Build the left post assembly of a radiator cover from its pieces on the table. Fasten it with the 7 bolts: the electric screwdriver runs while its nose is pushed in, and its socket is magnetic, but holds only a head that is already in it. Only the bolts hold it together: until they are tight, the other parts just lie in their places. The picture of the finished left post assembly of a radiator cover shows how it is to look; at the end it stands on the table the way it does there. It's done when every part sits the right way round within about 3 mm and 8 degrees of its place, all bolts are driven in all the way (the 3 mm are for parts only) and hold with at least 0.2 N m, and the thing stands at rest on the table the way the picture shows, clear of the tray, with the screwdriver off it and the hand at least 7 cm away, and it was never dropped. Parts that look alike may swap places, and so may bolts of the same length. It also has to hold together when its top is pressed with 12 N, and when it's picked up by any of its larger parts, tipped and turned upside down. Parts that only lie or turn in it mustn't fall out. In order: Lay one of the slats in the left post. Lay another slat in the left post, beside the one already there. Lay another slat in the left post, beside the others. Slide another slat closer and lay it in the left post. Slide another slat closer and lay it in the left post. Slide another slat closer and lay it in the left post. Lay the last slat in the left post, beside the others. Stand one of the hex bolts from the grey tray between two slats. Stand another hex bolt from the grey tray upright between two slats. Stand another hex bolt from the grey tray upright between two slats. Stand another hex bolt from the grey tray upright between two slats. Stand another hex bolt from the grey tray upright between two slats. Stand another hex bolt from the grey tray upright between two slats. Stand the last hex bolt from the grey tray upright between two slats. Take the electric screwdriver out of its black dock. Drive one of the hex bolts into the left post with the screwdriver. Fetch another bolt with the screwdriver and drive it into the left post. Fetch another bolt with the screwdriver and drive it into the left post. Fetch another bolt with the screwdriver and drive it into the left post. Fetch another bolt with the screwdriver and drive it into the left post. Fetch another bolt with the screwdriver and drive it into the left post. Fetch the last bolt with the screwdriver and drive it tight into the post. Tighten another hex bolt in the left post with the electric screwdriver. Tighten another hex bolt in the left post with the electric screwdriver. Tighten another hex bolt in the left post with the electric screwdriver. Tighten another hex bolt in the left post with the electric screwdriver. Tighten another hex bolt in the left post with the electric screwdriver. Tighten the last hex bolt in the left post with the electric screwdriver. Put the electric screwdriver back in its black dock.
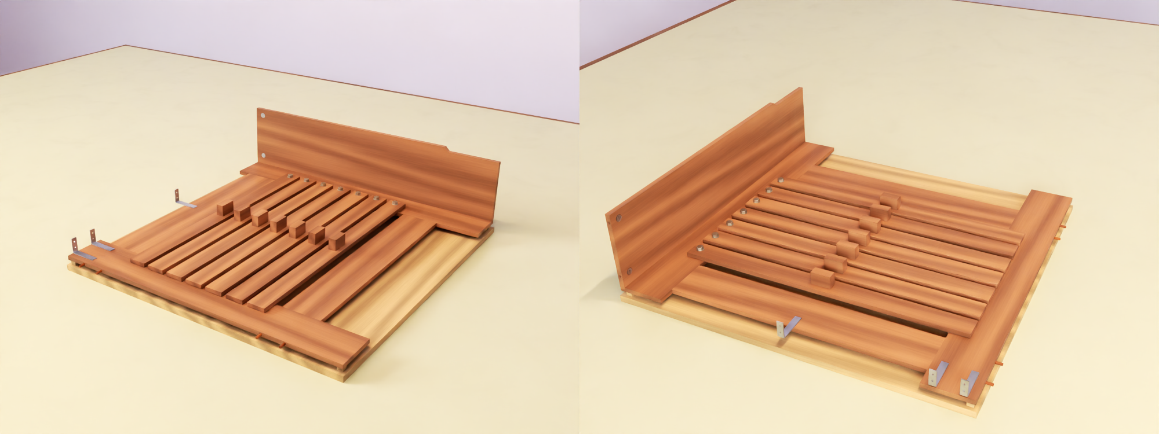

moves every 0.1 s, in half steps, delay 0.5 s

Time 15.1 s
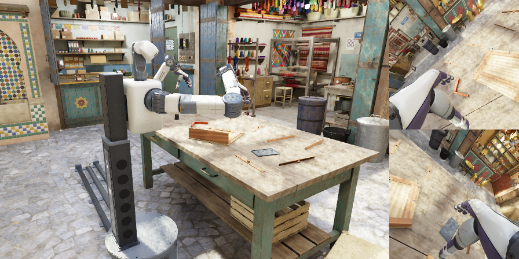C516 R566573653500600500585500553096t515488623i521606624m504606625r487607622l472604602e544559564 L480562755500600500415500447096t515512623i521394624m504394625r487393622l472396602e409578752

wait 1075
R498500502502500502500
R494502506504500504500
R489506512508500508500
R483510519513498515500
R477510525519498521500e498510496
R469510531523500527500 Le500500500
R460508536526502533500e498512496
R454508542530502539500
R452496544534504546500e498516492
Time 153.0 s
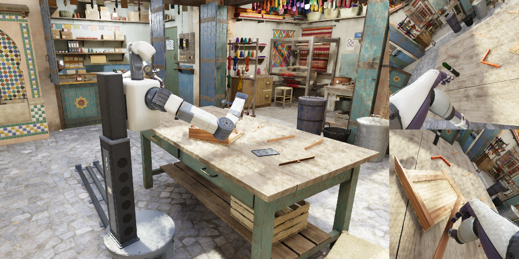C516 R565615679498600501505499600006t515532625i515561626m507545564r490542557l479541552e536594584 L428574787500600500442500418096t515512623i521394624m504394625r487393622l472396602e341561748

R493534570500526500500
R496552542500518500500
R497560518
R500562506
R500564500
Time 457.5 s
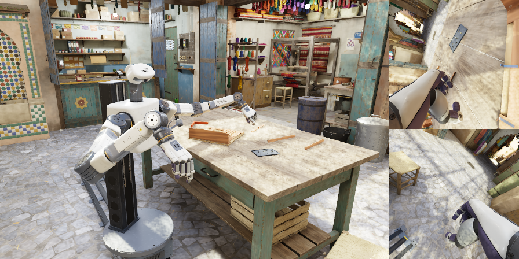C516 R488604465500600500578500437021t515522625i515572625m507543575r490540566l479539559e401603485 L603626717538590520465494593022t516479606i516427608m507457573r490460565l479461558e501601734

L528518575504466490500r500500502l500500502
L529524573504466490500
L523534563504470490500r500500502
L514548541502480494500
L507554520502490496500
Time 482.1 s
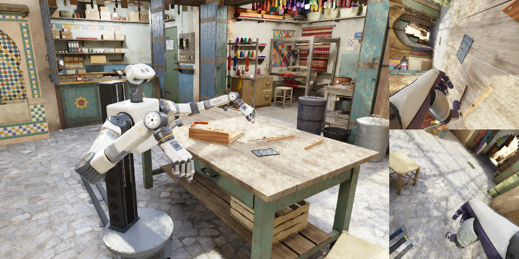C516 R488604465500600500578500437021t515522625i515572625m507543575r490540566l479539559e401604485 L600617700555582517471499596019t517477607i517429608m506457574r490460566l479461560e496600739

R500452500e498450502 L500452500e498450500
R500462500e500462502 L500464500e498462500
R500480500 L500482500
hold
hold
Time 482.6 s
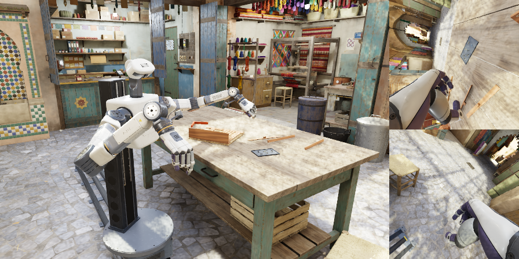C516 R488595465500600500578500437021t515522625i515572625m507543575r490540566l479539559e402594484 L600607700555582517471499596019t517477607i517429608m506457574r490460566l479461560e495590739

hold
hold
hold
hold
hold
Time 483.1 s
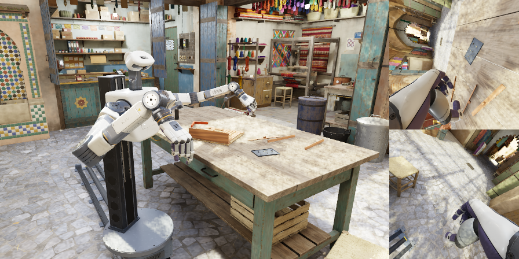C516 R488587465500600500578500437021t515522625i515572625m507543575r490540566l479539559e401586485 L600600700554582517471499596019t517477607i517429608m506457574r490460566l479461560e495582739

Lt500501501i500499502
Lt500506509i498491511
Lt501519516i498478516
Lt499527515i499471512
Lt500527507i500477504
Lt499518501
Lt498508499i500496499
Lt498503499
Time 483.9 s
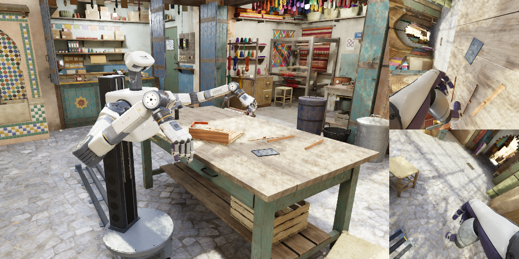C516 R488587465500600500578500437021t515522625i515572625m507543575r490540566l479539559e401587485 L600600700555582517471499596026t517480612i516423616m506457574r490460566l479461560e495582739

hold
hold
hold
hold
L502500500t500495502i500505502
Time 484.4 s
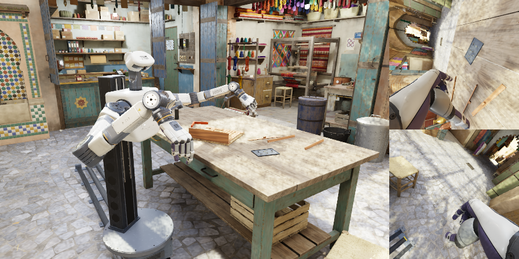C516 R488587465500600500578500437021t515522625i515572625m507543575r490540566l479539559e401587485 L600600700555582517471499596071t516512623i515395624m506457574r490460566l479461560e495582739

L504504502498494500500
L508508502496488502500t500492502i500508502
L514514503496480502500t500489502i500511502m500500499r500500499l500500499
L520518503494472504500t500481503i500519503m501500497r500500497l500500497
L522522505492468504500t500472501i501527501
L522524505492464504500t501477500i502523500m500500497r500500497l501500497
L522526505492464504500t501483498i502516498m500500497r500500497l501499497
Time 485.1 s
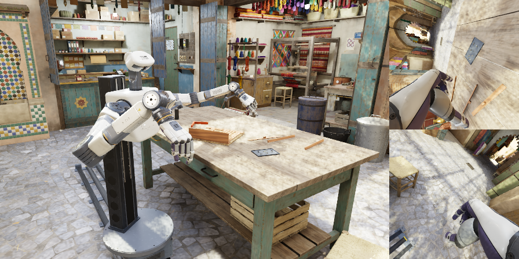C516 R488587465500600500578500437021t515522625i515572625m507543575r490540566l479539559e401587485 L600600701554582518469500595067t515509624i515397625m506457574r490460566l479461560e495582739

L524526505492462506500t501486496i501513496l500500498
L524526505492462506500t500496498i500503498m500501500r499500500l501500500
L524524505492462504500t499502499i499497499m500500502r500499503l500500503
L524526507494464504500t499519501i498481501m500500505r500500504l500500504
L524526507494464504500t499509500i498491500m500499504r500499503
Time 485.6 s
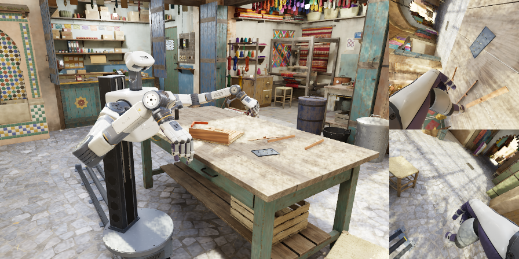C516 R488587465500600500578500437021t515522625i515572625m507543575r490540566l479539559e401587485 L604605702546585525447504585022t515480627i516428628m507457571r490460563l479461557e497585737

L524526507492464504500t500510500i499491500r500500502
L524526507492464504500t500501500i500499500m500500501r500500502l500500501
L524526507494462504500
L524524507494462504500t500496500
L524524507494462504500t500491499i500506499m500500499r500500499
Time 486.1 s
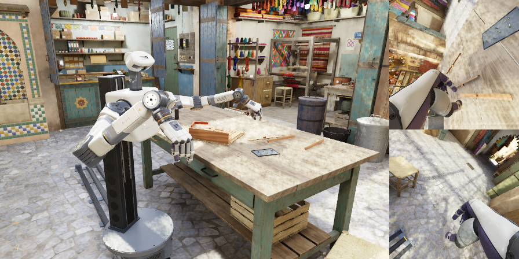C516 R488587465500600500578500437021t515522625i515572625m507543575r490540566l479539559e401587485 L610612704533589532422506562017t515475624i516431625m506457571r490460563l479461558e502589732

L524526507494464504500t501485497i501512498m500500497r500500497l500500498
L524526507494464504500t501478494i502521495
L524526509494464504500t502478494i503521495m500500497r500500497l501500497
L524526509494462504500t499511502i499492502m500500502r500500502l500500502
L524528507494462504500t499518505r500500502l500500502
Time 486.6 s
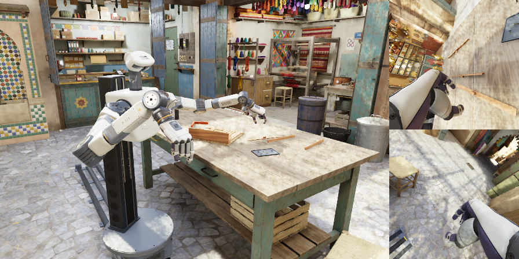C516 R488587465500600500578500437021t515522625i515572625m507543575r490540566l479539559e401587485 L616619706518592534406507532027t515482625i515423625m506457574r490460566l479461559e509593724

L526530507494464504500
L524532507496466504500m500500502r500500501
L518538507496470504500
L514540505498476502500
L508540502
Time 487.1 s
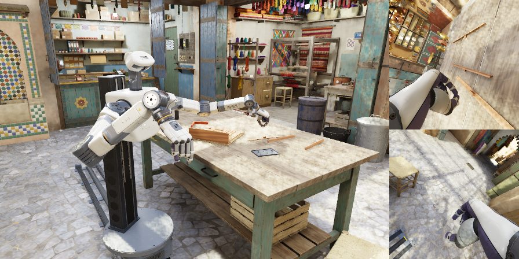C516 R488587465500600500578500437021t515522625i515572625m507543575r490540566l479539559e401586485 L621625708504595531400504499000t516460620i517443622m507457571r490460563l479461557e516595712

L502532500500496500500
L500518502
hold
L500500498
hold
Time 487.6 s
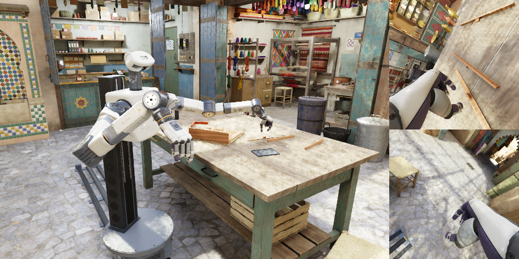C516 R488587465500600500578500437021t515522625i515572625m507543575r490540566l479539559e401587485 L626635710492596526404500471021t515478625i515428625m507457575r490460566l479461559e524591697

hold
hold
hold
hold
hold
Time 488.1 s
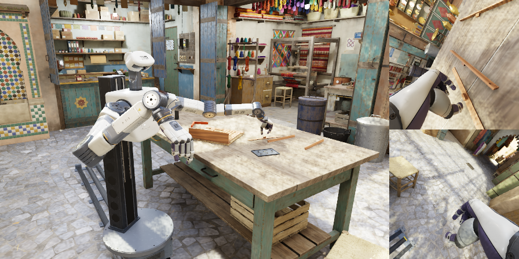C516 R488587465500600500578500437021t515522625i515572625m507543575r490540566l479539559e401587485 L627639710491596526405500469021t515478625i515428625m507457575r490460566l479461559e524592695

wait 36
L500506500
L498512500500498498500
L498522500
L498526500
L500526500
L502518500
L500510500
L500506500
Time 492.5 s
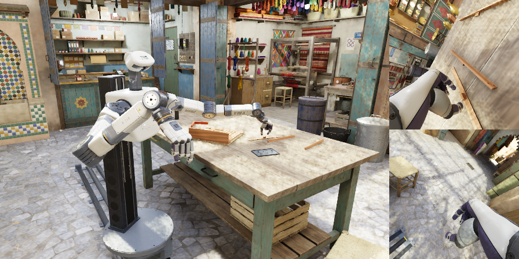C516 R488587465500600500578500437021t515522625i515572625m507543575r490540566l479539559e401587485 L626640709492596526405501468021t515478625i515428625m507457575r490460566l479461559e524593695

hold
hold
Lt500501500
hold
hold
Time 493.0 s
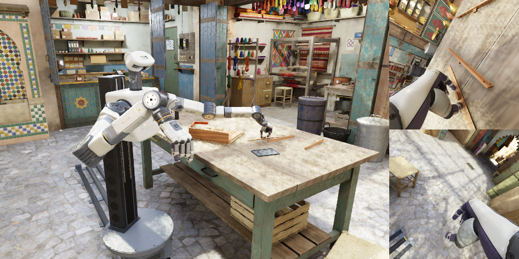C516 R488587465500600500578500437021t515522625i515572625m507543575r490540566l479539559e401587485 L626645709492596526405501468020t515478624i515428625m507457575r490460566l479461559e524595694

hold
L500502500
L500498500
L500496502t501495500i500504500
Lt500495500
Lt500495500i500504500
Lt500496500i500504500
Lt500496500i500504500
Lt500496500i500504500
Lt500496500i500504500
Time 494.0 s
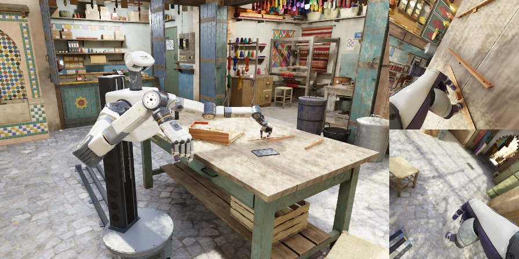C516 R488587465500600500578500437021t515522625i515572625m507543575r490540566l479539559e401587485 L626645709492596526405501468020t515477624i515429625m507457575r490460566l479461559e524595694

Lt500496500i500504500
Lt500496500i500504500
Lt500499500i500501500
Lt500495498i500505498m500500499r500500499
Lt501491497i502509497m500500497r500500497l500500497
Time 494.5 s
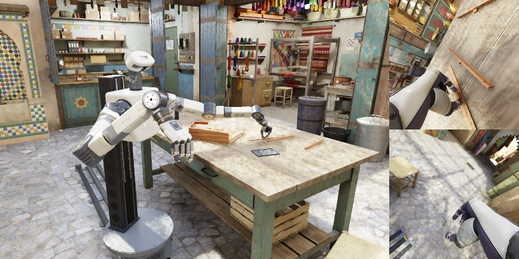C516 R488587465500600500578500437021t515522625i515572625m507543575r490540566l479539559e401587485 L626645710492596526405501468009t515470624i515435625m507457575r490460566l479461559e524595694

Lt501489496i502511496l501500497
Lm500500497r500500497
Li501510497m500500497r500500497l501499498
Lm500500497l500500498
Lm500500497r500500497l500500498
